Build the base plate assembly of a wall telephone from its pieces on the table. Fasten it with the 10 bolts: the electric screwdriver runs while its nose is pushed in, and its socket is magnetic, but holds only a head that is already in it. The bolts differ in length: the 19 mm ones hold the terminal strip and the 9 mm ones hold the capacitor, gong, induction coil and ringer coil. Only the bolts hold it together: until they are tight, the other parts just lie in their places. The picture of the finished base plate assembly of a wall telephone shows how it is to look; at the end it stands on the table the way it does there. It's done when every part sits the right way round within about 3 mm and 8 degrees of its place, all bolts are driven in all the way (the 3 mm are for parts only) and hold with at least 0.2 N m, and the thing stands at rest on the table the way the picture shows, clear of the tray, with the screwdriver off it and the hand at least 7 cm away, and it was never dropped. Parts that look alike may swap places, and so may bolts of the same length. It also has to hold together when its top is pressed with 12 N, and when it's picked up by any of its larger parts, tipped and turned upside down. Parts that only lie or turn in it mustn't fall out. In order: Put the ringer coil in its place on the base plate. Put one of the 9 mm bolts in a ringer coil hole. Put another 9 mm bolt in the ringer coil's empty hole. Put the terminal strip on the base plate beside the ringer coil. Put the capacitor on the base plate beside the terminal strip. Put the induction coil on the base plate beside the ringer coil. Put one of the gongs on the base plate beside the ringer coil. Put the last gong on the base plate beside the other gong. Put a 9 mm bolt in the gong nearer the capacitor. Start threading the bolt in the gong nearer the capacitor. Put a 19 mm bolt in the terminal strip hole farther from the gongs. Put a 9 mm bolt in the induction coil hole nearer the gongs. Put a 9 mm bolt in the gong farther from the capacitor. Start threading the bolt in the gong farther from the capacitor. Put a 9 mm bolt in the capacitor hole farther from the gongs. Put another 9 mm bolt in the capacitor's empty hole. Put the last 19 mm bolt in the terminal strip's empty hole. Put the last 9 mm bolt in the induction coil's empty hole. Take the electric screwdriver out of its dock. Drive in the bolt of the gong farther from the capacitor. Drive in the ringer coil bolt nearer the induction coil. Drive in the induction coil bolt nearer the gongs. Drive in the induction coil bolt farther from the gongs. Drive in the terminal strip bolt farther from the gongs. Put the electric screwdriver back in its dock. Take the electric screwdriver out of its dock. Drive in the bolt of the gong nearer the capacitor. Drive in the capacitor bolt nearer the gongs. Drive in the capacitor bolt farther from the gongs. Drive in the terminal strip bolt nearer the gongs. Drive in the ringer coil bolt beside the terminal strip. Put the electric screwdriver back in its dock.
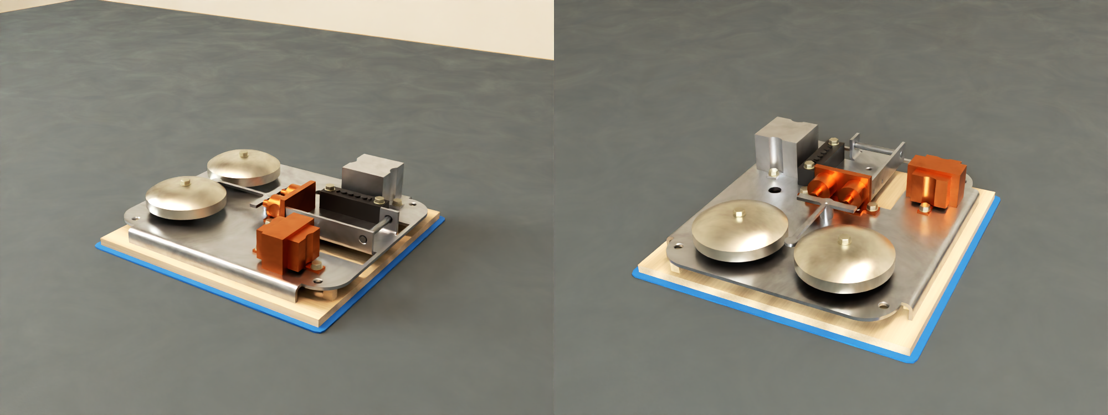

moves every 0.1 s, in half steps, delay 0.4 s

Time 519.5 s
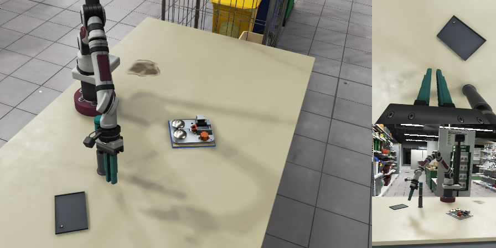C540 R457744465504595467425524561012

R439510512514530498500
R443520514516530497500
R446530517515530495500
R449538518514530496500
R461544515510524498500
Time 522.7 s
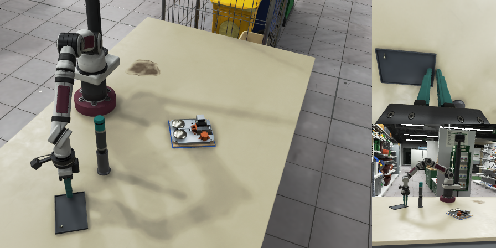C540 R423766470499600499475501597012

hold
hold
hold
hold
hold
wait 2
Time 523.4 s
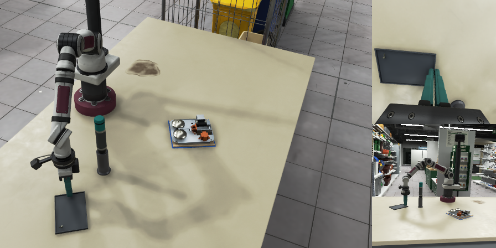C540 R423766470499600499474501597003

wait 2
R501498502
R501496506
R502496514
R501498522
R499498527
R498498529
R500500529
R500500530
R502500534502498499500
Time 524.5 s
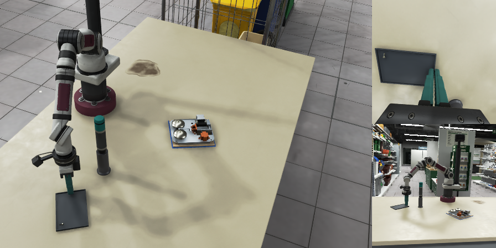C540 R423766473499600498475502597003

R501500532
R499500533
R499498533
R499498533
R499498531
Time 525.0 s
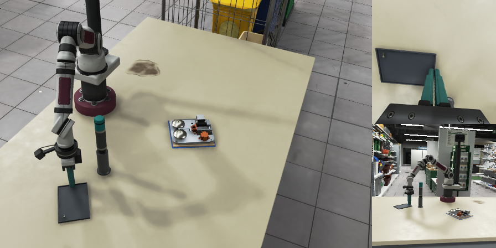C540 R423766480499600498475502597003

R498498529
R499498527
R500500520
R500502511
R501502506
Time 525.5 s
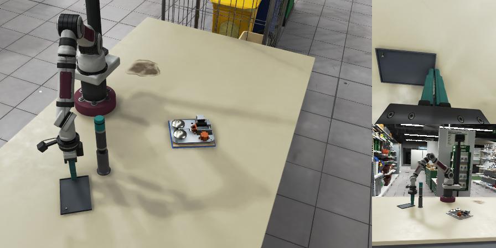C540 R423766488499600498474502597003

hold
hold
hold
hold
R500502504502500499515
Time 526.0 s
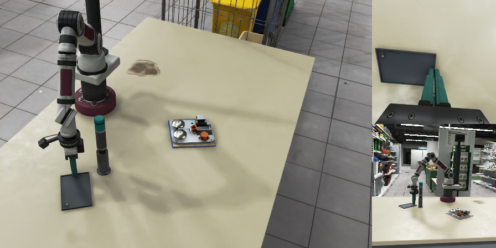C540 R423766491499600498474502597003

R500502504502500499509
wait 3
R502496499
R502490499
R500482500
R499478498
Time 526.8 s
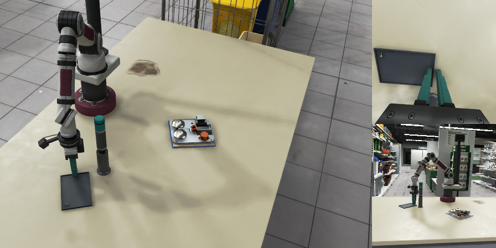C540 R423767492499600499474501597012

R497478499
R498480501
R499488503
R500496500
hold
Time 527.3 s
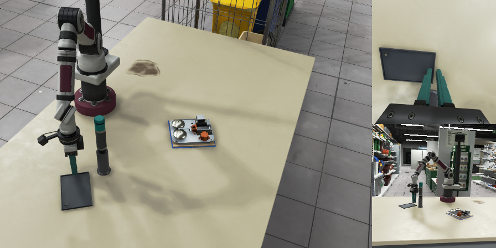C540 R423762492500600499474501597012

R500500500
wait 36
R500498500
R500488500
R500476496
R501478473500492500500
R504486446500484500500
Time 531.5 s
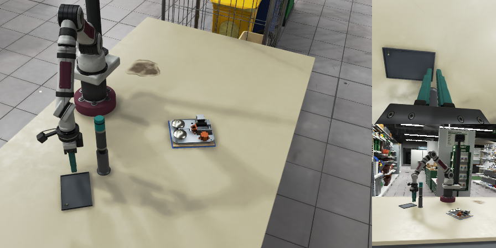C540 R423760492500600499474501597012

R504492426501476502500
R504496415500470500500
R502500411498470501500
R501504414498470501500
R502508427497472499500
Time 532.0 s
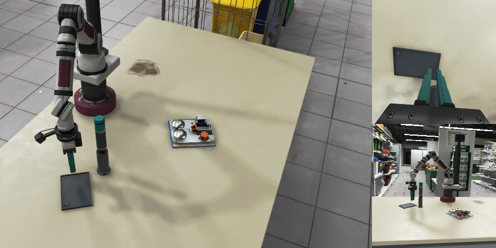C540 R423756486500600499469501595012

R502512440497476499488
R500522461497484499500
R502532479497490499500
R502532490
R501524497
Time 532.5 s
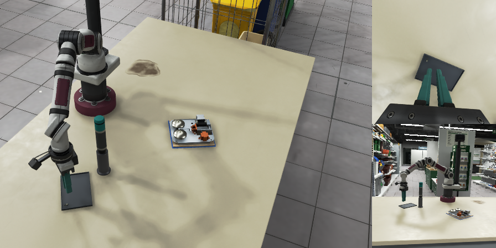C540 R424756464499600500444500583012

R500514500
hold
hold
hold
hold
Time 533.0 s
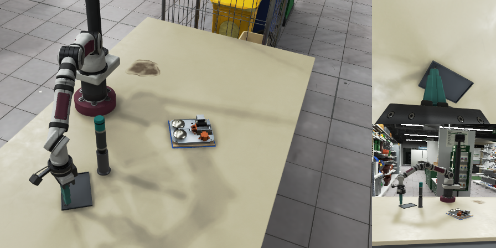C540 R424763458500600499437501577000

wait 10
R500502500
R497508499
R497510499
R498506501
R501504502
hold
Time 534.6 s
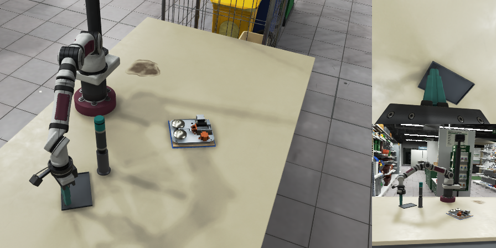C540 R424764458500600499437501578000

hold
hold
hold
hold
hold
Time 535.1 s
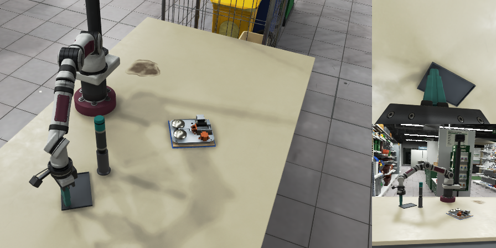C540 R424765458500600499437501578000

hold
R501502502
R504502505
R507502506
R508502508
R508504508
R508504508
R508504508
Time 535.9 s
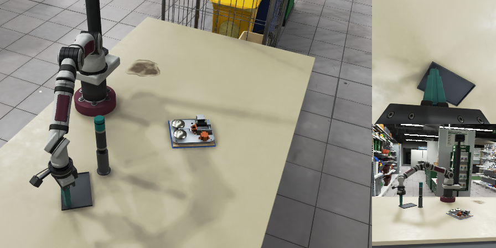C540 R424765459500600499437501578000

R508504508
R507504506
R503502503
R501498502
R501490502
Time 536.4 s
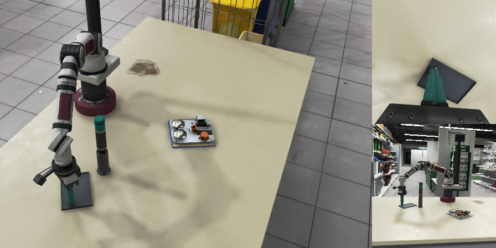C540 R426765460500600498437501578000

R500484500
R500484500500500500526
R500488500
R500490500
hold
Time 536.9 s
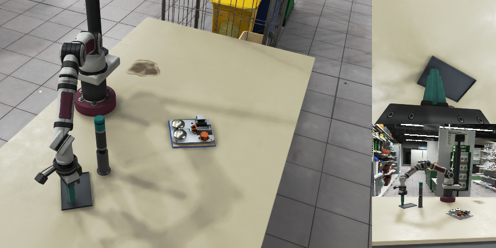C540 R427764461500600499437501578000

R500498500
hold
hold
hold
hold
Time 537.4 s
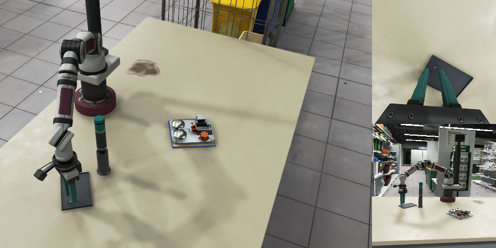C540 R427761461500600498437501578026

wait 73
R500500500498500501487
R498500501496502506500
R498500501494504511500
R499500498490506517500
R499500498488508523500
R500502500486508528500
R498502501484508529500
R497500499483510531500
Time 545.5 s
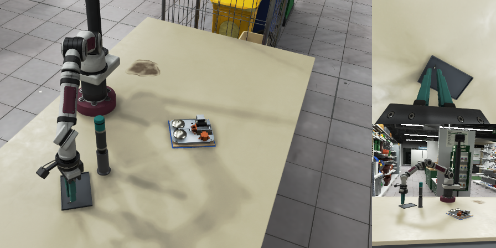C540 R427761461494600495439500579013

R499500498483510531500
R499502498483510531500
R497504499483510531500
R497504497481510532500
R497504499481510532500
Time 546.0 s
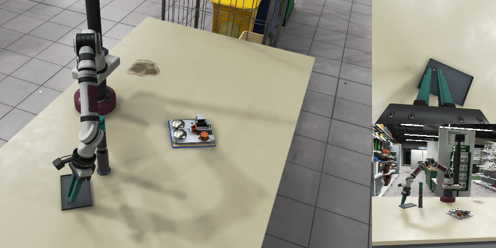C540 R426762461470594484445497583013

R498504501481510532500
R498504501483510531500
R499504498483510530500
R498504501484510529500
R496506502487508525500
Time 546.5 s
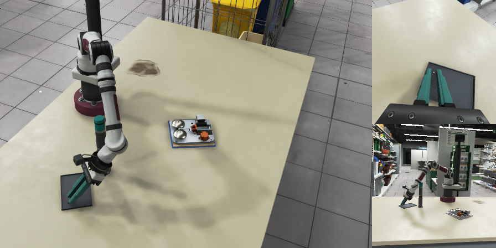C540 R426762461439575473455496589013

R498506501489506520500
R497504499493504514500
R499502498493502510500
R500502500496500506500
hold
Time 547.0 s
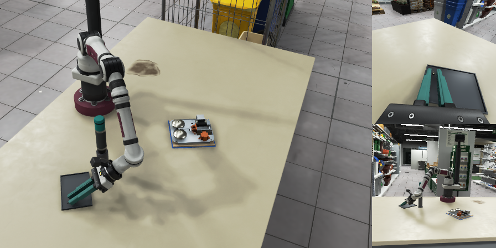C540 R425764461420552470464498593013

hold
hold
hold
hold
hold
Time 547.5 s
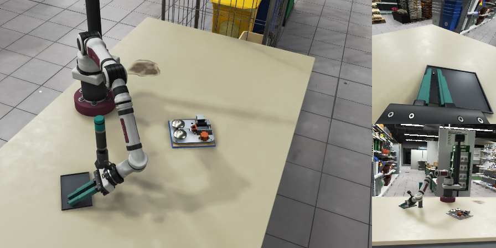C540 R424764461417546470465499594013

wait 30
R499502498500502500500
R499504498
R499504498
hold
hold
R500502500500500500487
hold
hold
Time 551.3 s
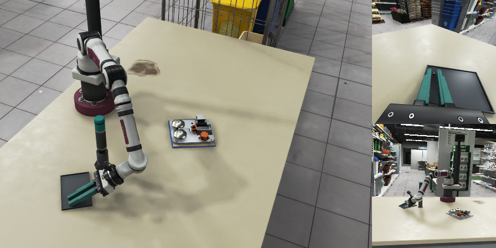C540 R424765460416546470466499594013

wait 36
R499494498
R499478498
R500456500
R503438501500502500500
R510436509494508496500
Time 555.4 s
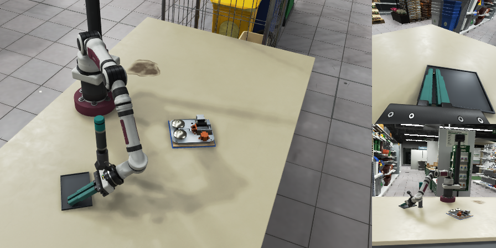C540 R424765460416546470466499594006

R520446520484518494500
R526458528479526492500
R530470533478528490500
R532478532478528490500
R530480533477530488500
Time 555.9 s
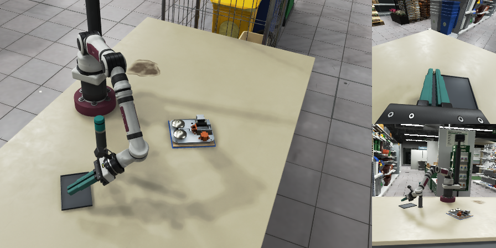C540 R426751461416547472470504595006

R531484535477530488500
R533488536480530489500
R537492534480528489500
R541496532477528488500
R541500534477528488500
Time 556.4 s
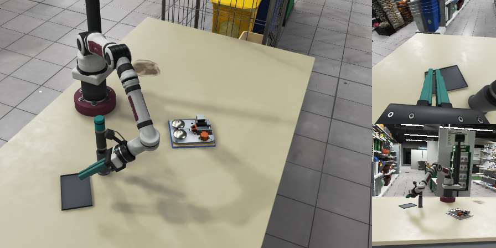C540 R434744470416551483496527596006

R541504534479528487500
R542506536479528487500
R545506537480528489500
R547508538480530489500
R550510539480530489500
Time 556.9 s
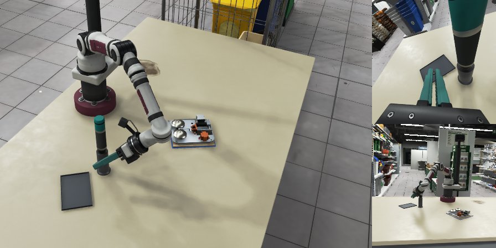C540 R445742479418557493524545586006

R550510539480530489500
R550510539478530490500
R551510541479530492500
R552510543482530493500
R553512545482530493500
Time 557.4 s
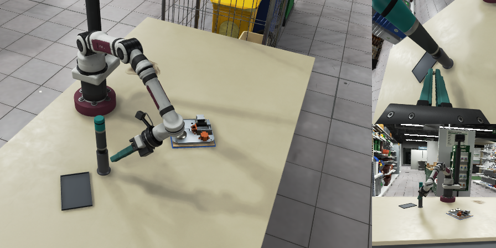C540 R458744490424565502550557565006

R554512544481530491500
R556510543481530491500
R554506542480530494500
R552504538480530494500
R555502535480532494500
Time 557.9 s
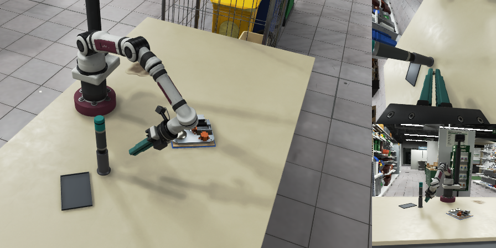C540 R472747502430571509569563536006

R554500533480532494500
R553498531480530494500
R553496531479528492500
R556494532479530492500
R558490533482530493500
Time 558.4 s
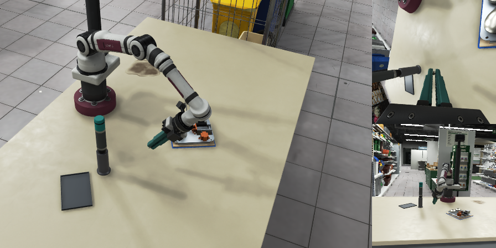C540 R487748512438577514578563502006

R558486533482530493500
R558486533479530492500
R557488529478530490500
R554490528480530489500
R553490531483530490500
